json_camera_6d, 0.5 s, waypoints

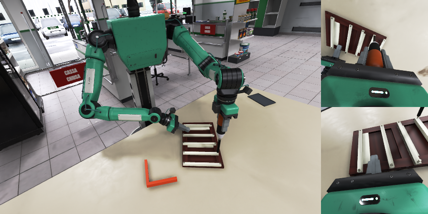R 155 132 904, 90 42 16, -11 56 -82, 0. L 257 76 652, 10 83 54, 10 54 -84, 36. Base. Camera 643, -11 -83 -55
{"right": {"position": [0.155, 0.132, 0.904], "rotation": [0.431, -0.719, -0.546, -0.114, 0.557, -0.823], "gripper": 0.000}, "left": {"position": [0.257, 0.076, 0.652], "rotation": [0.990, -0.136, 0.032, 0.101, 0.536, -0.838], "gripper": 0.036}, "base": [0.000, 0.000, 0.000]}

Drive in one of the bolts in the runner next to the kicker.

{"right": {"position": [0.149, 0.151, 0.918], "rotation": [0.482, -0.693, -0.536, -0.117, 0.555, -0.823], "gripper": 0.000}, "left": {"position": [0.257, 0.078, 0.652], "rotation": [0.989, -0.143, 0.025, 0.098, 0.530, -0.843], "gripper": 0.026}, "base": [0.000, 0.000, 0.001]}
